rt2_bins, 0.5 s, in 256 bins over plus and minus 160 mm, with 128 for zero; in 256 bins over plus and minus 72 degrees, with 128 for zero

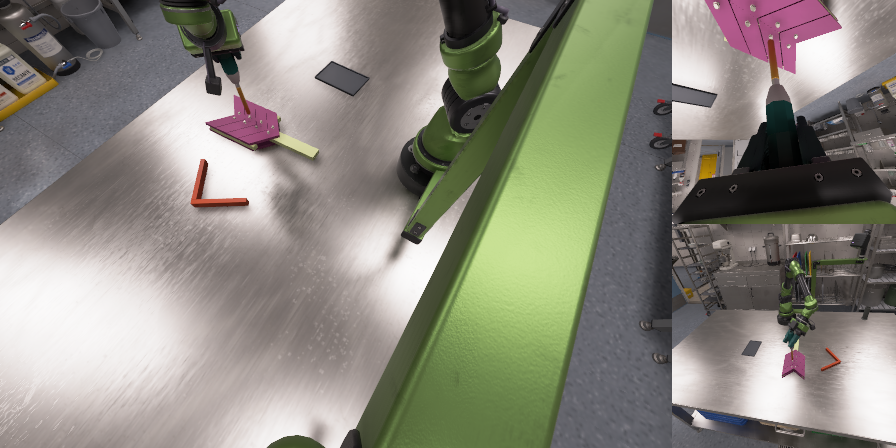R 504 104 952, 50 -49 -71, 71 71 0, 36. Camera 11 450 1282, 21 -34 -92, -85 -52 0

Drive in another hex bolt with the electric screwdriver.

0 127 129 123 128 128 128 251
